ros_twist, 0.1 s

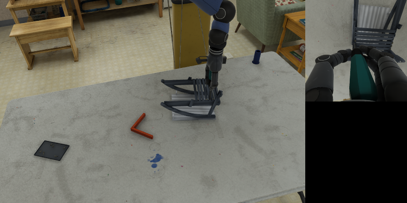R 923 -261 234, -5 -1 -100, -97 25 5, 17, tips 0 -22 176, 15 17 177, -15 18 177. Base. Camera 1865 -703 1038, -74 11 -66, 21 97 -7

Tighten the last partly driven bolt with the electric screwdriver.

twist: {linear: {x: 0.000, y: 0.000, z: 0.000}, angular: {x: 0.00, y: 0.00, z: 0.00}}
gripper: {position: 0.002}
thumb: {thumb_x: 0.000, thumb_y: 0.000, thumb_z: 0.000}
index: {index_x: 0.000, index_y: 0.000, index_z: 0.000}
middle: {middle_x: 0.000, middle_y: 0.000, middle_z: 0.000}
cmd_vel: {linear: {x: 0.000, y: 0.000}, angular: {z: 0.00}}
